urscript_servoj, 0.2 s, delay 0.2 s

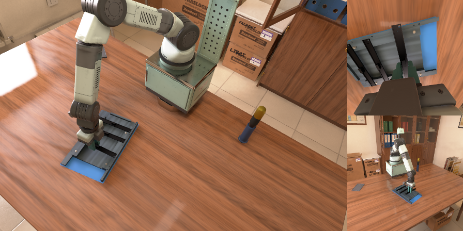R joints 19 55 18 103 -34 27 -78, 477 -76 824, 0 0 -100, 98 19 0, 18. Camera 781 397 1703, -56 -28 -78, -57 81 12
servoj([0.3330, 0.9608, 0.3186, 1.7994, -0.5978, 0.4792, -1.3677])
rq_move(206)

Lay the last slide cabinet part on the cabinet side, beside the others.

servoj([0.3510, 1.0143, 0.3130, 1.7696, -0.6305, 0.4615, -1.4181])
rq_move(255)
